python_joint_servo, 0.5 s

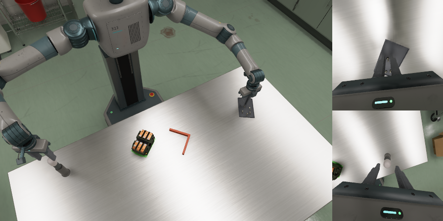R joints 72 83 -70 99 -92 92 46, 488 -600 245, -1 1 -100, -50 -87 0, 56. L joints 40 55 -42 75 64 -84 6, 608 548 25, 4 0 -100, 7 100 0, 17. Torso joints 754. Base. Camera 1089 -296 1293, -46 25 -85, 48 88 0
right.servo_j([1.250, 1.448, -1.219, 1.731, -1.601, 1.609, 0.799])
right.gripper.move(0.056)
left.servo_j([0.699, 0.952, -0.738, 1.307, 1.111, -1.469, 0.098])
left.gripper.move(0.017)
torso.move(0.754)
base.move(0.000, 0.000, 0.000)

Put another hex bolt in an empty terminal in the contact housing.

left.servo_j([0.691, 0.944, -0.739, 1.292, 1.106, -1.454, 0.089])
